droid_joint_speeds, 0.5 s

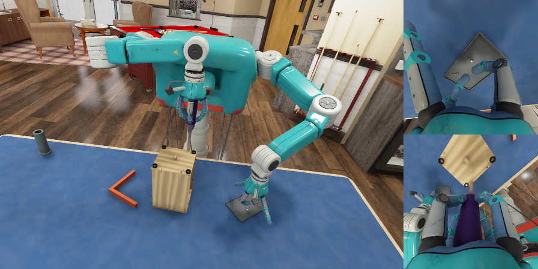R joints 95 29 -64 98 95 -98 -88, 395 -12 331, 6 2 -100, -100 5 -6, 25, tips 0 -19 123, 18 0 123, 0 19 122, -19 0 123. L joints 66 49 -83 89 -101 69 -2, 474 242 51, 0 0 -100, 54 -84 0, 10, tips 0 12 111, 97 0 108, 0 -11 111, -92 0 112. Torso joints 473. Base. Camera 1038 39 695, -83 -1 -55, -9 99 11

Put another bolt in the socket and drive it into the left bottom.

[0.02, 0.01, -0.03, 0.15, -0.10, 0.03, 0.13, 0.92, 0.000, 0.000, 0.000, 0.000, 0.000, 0.000, 0.000, 0.000, 0.000, 0.000, 0.000, 0.000, 0.00, 0.00, 0.00, 0.00, 0.00, 0.00, 0.00, 0.92, 0.000, 0.000, 0.000, 0.000, 0.000, 0.000, 0.000, 0.000, 0.000, 0.000, 0.000, 0.000, 0.000, 0.000, 0.000, 0.000]
